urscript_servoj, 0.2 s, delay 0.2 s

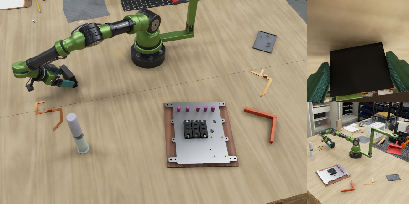R joints 55 68 -41 61 -26 130 105, 83 -402 39, -31 63 -71, -90 -44 0, 90. Camera 1047 -240 1033, -59 15 -79, 24 97 0
servoj([0.9579, 1.1920, -0.7116, 1.0710, -0.4572, 2.2606, 1.8263])
rq_move(12)

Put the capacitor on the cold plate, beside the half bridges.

servoj([0.9453, 1.1481, -0.7236, 1.1044, -0.4503, 2.2451, 1.8255])
rq_move(39)
